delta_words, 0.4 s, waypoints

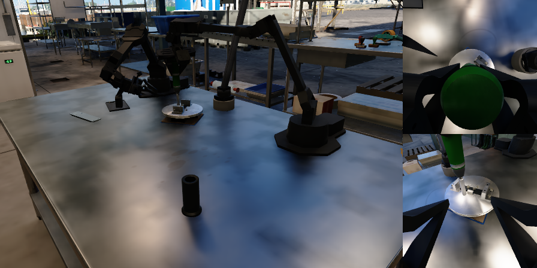R -199 319 1164, 87 46 16, 17 2 -99, 64. L -113 247 1203, -10 94 33, 94 -2 35, 30. Camera 438, -1 40 92, 100 3 0

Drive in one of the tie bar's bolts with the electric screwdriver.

R right 0 L up 4 tipaway 0 close 10
